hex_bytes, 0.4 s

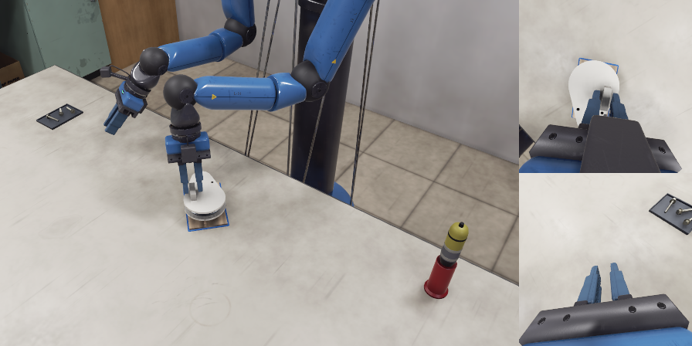R -408 752 1087, -61 76 -22, -34 0 94, 21. L -153 740 829, 5 96 -26, -98 0 -20, 22. Base. Camera 818, 0 65 76, 100 0 0

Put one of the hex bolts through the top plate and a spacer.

985A7398C69F6269FAC8194C5DA6DC800800800C54800800800
